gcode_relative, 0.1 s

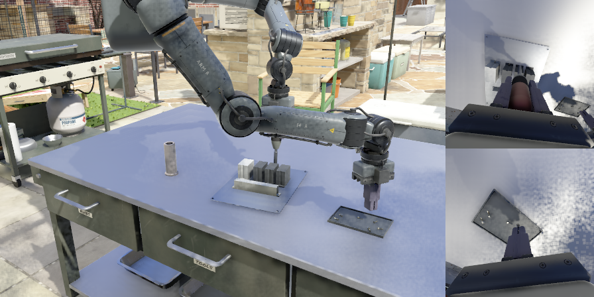R 577 -183 49, 2 -5 -100, 95 30 0, 2. L 354 101 157, -3 -5 -100, 91 -42 0, 34. Base. Camera 212 -1180 601, -2 93 -36, 100 1 -3

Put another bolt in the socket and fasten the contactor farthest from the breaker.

T1 G91 G1 X-3.0 Y-0.2 Z4.0 A0.3 B-1.1 C4.8 S0.0
T2 G91 G1 X0.0 Y0.0 Z0.0 A0.0 B0.0 C0.0 S10.1
